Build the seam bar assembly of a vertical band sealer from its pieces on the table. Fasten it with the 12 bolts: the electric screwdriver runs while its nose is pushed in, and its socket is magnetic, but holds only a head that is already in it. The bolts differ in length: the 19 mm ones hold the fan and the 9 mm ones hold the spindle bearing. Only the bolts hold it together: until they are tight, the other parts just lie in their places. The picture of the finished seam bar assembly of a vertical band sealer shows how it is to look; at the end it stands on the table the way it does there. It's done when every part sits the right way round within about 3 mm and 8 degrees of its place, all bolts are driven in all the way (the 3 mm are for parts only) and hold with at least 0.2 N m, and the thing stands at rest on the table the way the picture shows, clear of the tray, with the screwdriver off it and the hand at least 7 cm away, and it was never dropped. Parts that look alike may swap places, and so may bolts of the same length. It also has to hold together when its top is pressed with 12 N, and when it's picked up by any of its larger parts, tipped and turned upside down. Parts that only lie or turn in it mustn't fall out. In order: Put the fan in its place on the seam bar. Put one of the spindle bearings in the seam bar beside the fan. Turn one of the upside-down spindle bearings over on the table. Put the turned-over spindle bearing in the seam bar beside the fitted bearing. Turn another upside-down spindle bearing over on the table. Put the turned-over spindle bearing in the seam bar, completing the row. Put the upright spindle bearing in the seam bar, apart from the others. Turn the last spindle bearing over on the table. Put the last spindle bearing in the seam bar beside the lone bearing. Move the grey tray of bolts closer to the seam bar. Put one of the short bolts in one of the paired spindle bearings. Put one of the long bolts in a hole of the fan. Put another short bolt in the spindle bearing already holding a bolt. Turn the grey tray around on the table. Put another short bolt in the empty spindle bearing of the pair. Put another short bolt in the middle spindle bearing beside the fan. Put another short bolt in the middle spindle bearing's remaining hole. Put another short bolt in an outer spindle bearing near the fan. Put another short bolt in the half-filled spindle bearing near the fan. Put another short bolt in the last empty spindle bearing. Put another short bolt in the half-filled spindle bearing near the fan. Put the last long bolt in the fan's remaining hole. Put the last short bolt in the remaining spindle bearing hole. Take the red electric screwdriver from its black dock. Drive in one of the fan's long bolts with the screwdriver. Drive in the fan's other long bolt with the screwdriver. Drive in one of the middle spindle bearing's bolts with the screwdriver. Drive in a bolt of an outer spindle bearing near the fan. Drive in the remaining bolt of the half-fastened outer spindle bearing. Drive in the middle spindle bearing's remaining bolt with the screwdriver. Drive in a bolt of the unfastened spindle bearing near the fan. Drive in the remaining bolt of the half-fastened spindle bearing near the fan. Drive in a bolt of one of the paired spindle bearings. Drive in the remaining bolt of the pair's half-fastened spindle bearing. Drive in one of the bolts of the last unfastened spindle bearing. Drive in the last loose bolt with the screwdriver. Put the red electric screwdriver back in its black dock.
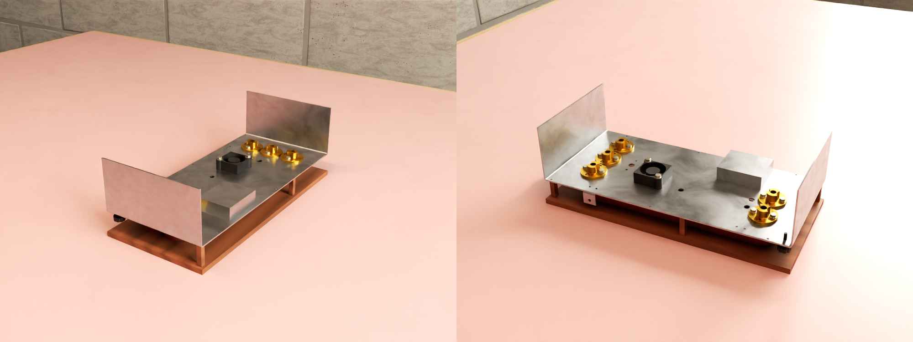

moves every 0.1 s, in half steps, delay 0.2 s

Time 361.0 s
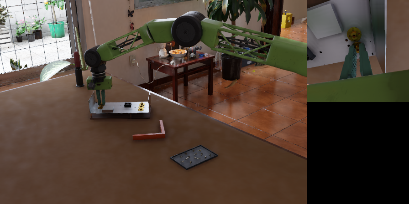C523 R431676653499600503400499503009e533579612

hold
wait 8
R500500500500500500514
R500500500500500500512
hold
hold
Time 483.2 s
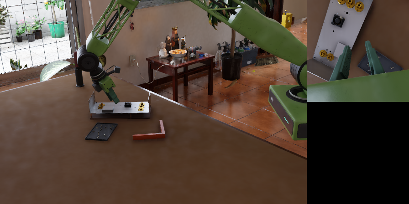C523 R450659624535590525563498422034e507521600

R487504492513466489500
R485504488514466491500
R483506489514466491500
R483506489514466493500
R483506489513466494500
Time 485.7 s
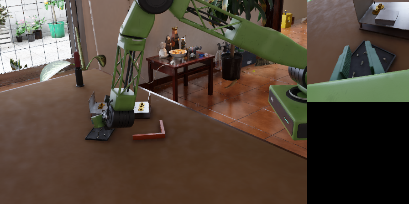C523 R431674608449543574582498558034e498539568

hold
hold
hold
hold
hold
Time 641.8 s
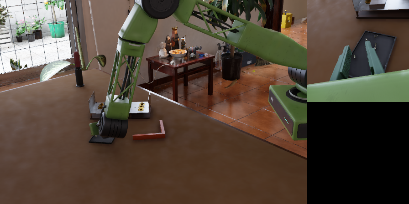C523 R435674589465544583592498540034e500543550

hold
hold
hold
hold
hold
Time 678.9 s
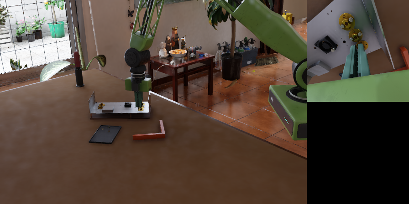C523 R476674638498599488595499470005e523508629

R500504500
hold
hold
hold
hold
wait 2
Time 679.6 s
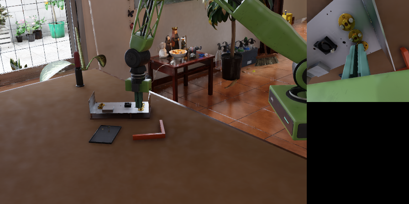C523 R476675638498599488595499470005e522508629

hold
hold
hold
hold
hold
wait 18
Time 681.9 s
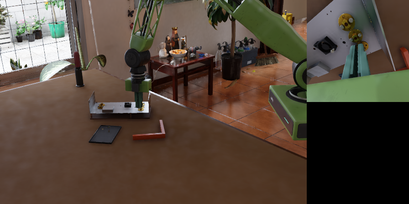C523 R476675638498599488595499470005e522508629

hold
hold
hold
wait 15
R500502500500500500514
R500502500500500500504
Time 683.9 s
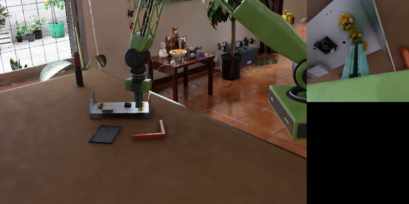C523 R476675638498599488595499470005e522508629

hold
R503504497
R499498498
R499492498
R499486498502500499500
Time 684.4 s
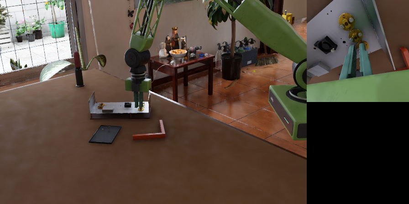C523 R476675637498599488595499470010e523508629

R496482495506502498500
R491484492511506496500
R485482488517510494500
R482484485520510491500
R479486482524512490500
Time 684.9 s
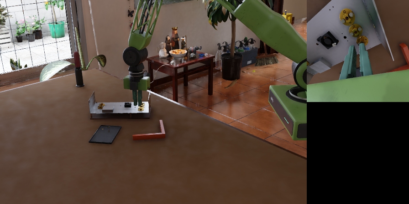C523 R474670636500600496594498466010e523505623

R476490481526514489524
R475490477528514488500
R475490475529514486500
R474494473531516485500
R473498471531516485500
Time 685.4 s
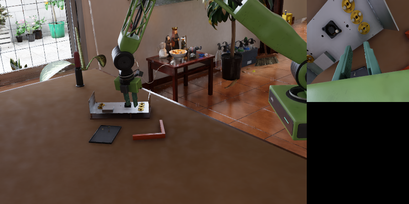C523 R467667630512598518589497455033e518508608

R471500472530516483500
R474500473528516482500
R472502474527516480500
R474504473527516480500
R472506474527516480500
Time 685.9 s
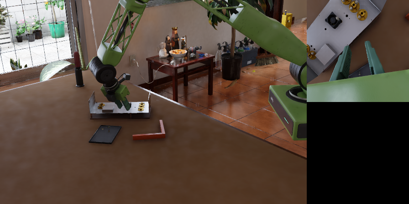C523 R460667622531586540581498442034e507521594

R472508474526516478500
R474510473526516476500
R477510470524516477500
R477512470524516477500
R477516470523516475500
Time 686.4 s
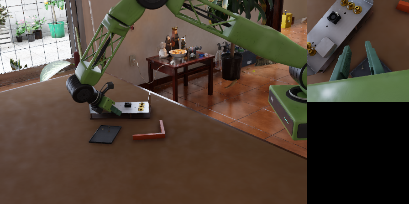C523 R452669614553567552571498430034e495541584

R478520472521514476500
R481518475518512477500
R485518482515510482500
R490518489510508486500
R496512493506506492500
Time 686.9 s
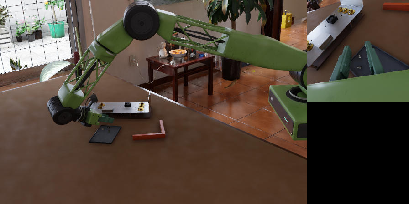C523 R446673607570545555562499421034e485566579

R497508497502504495500
hold
hold
hold
hold
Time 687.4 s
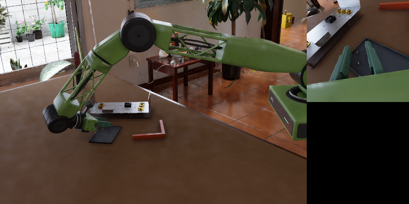C523 R445675606574541553559498419034e483572578

hold
hold
R500502500
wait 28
R500500500500500500476
R501500502
R501502504
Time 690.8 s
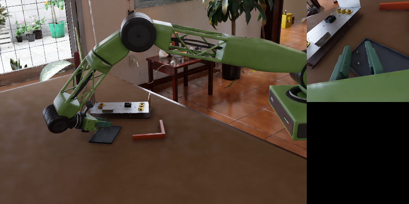C523 R445675606574541553559498419031e483573578

R501506504
R499508504
R500506506
R503506508
R502508506
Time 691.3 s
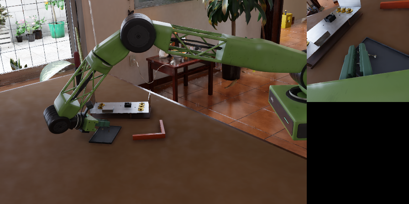C523 R445676607574541553559498419010e483573579

R501512504
R501512502
R500512500
R500510500
R503508501
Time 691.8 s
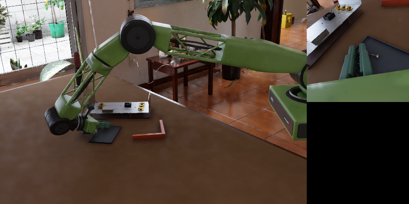C523 R445679608574541553559498419010e483575580

hold
R501504502500500500490
hold
R502504499
hold
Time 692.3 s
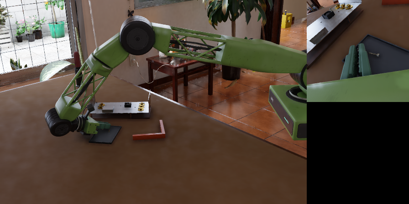C523 R445680608574541554559498419006e482576580

hold
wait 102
R500502500
R500502500500500500514
R500502500500500500506
hold
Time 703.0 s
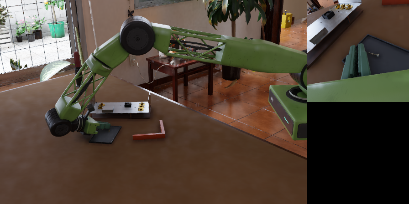C523 R446680608574541554559498420006e482576580

hold
hold
R502500499
R502498499
R502492499
R499484498500502500500
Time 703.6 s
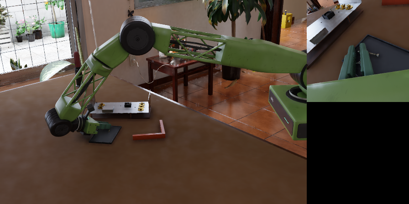C523 R446680608574540554559498420012e482575580

R499476496500504500500
R499474496500508500500
R498474494500514500500
R496482495500518500500
R497490492500518500500
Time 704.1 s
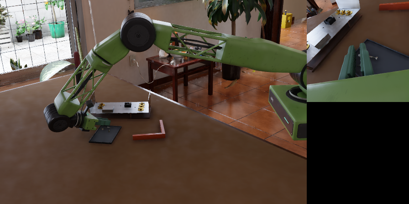C523 R445674607577541549554498416012e483573581

R497500492500518500522
R497508492500514500500
R497512497500510500500
R499510498500506500500
R500508500
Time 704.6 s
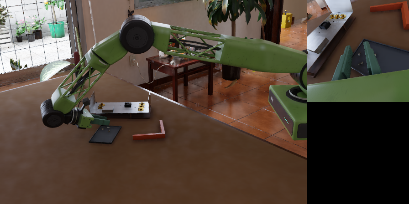C523 R445674606583541538543498409034e482576585

hold
hold
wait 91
R500498500
R500496500
R500494500
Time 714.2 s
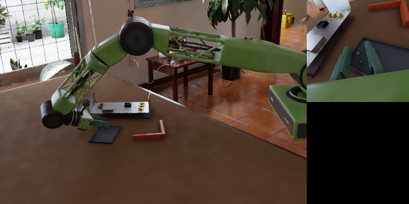C523 R445675606583541537542498409034e482577585

R500488500
R500482500
R501474502
R501474502
R500476500
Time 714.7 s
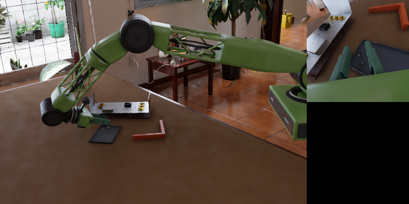C523 R445671606583541537542498409034e482574585

R499484498
R500492500
hold
hold
hold
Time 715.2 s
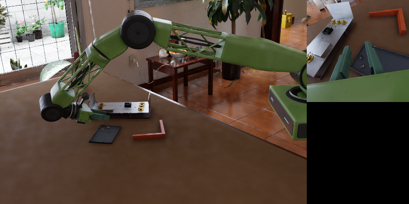C523 R445667606583541537542498409034e483572585

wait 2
B500499500
B506492503
B516481508
B525470513
R498500501 B528466515
B525469513
B517480509
